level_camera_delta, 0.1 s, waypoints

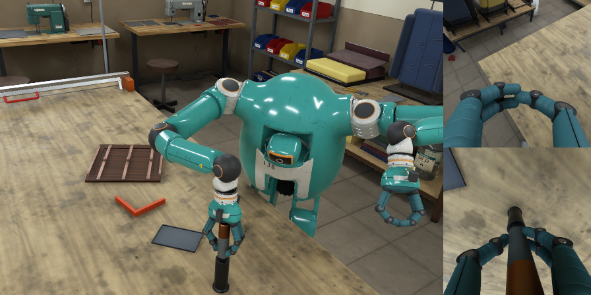R 38 746 833, 0 99 -14, 92 -6 -40, 19, tips 0 -19 144, 12 16 146, -12 18 146. L 462 609 776, -7 77 -64, -99 0 11, 0, tips 0 5 129, 12 -3 130, -12 -4 130. Base. Camera 890, 2 47 88, 100 -5 0

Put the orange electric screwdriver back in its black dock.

R500499499500502500486t500529486i500476489m500476489 L500501499t500499500i500500500m500501499 B500500500
